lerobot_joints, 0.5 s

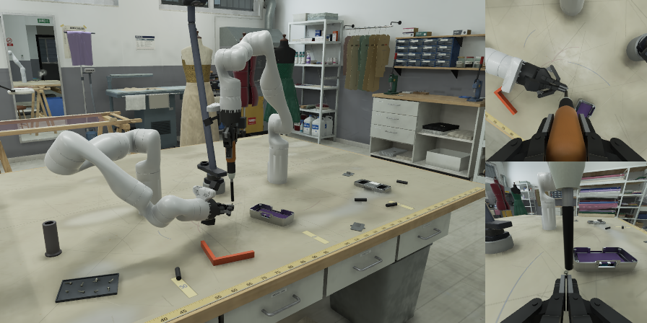R joints -50 83 -50 116 -10 42 131, 330 -143 63, -28 92 -27, 96 29 0, 1. L joints 67 32 14 70 -8 80 -96, 324 -126 275, -1 0 -100, -67 75 1, 36. Camera 1424 -866 599, -78 56 -27, 58 81 0
{"right_j1.pos": -50.2, "right_j2.pos": 83.3, "right_j3.pos": -49.8, "right_j4.pos": 115.7, "right_j5.pos": -9.6, "right_j6.pos": 41.6, "right_j7.pos": 131.5, "right_grip.pos": 2, "left_j1.pos": 67.3, "left_j2.pos": 31.7, "left_j3.pos": 13.9, "left_j4.pos": 70.0, "left_j5.pos": -7.8, "left_j6.pos": 79.6, "left_j7.pos": -95.7, "left_grip.pos": 42}

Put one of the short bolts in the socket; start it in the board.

{"right_j1.pos": -50.2, "right_j2.pos": 83.3, "right_j3.pos": -49.8, "right_j4.pos": 115.7, "right_j5.pos": -9.6, "right_j6.pos": 41.6, "right_j7.pos": 131.5, "right_grip.pos": 0, "left_j1.pos": 64.8, "left_j2.pos": 31.6, "left_j3.pos": 9.5, "left_j4.pos": 70.1, "left_j5.pos": -5.6, "left_j6.pos": 79.0, "left_j7.pos": -78.9, "left_grip.pos": 24}
